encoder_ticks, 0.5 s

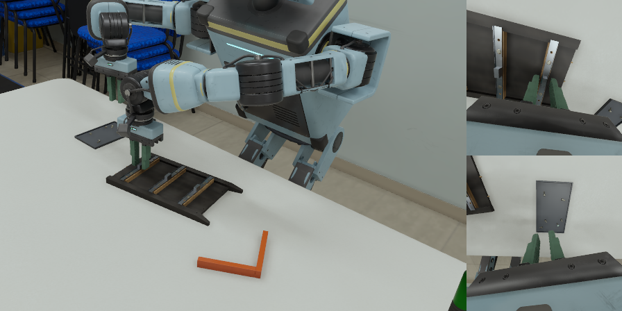R joints 116 69 -79 131 -88 96 -135, 395 -301 882, 0 -1 -100, 28 -96 1, 19. L joints 126 -5 -108 76 98 -74 89, 491 -91 797, 1 0 -100, 17 -99 0, 22. Torso joints 337. Base. Camera 1208 744 1461, -69 -52 -50, -63 77 8
3368,2835,1149,3535,1043,3137,515,19,3486,1990,825,2915,3167,1209,3063,22,337,0,0,2048

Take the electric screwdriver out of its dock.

3368,2835,1149,3535,1043,3137,515,19,3498,1992,837,2918,3175,1195,3064,22,337,0,0,2048
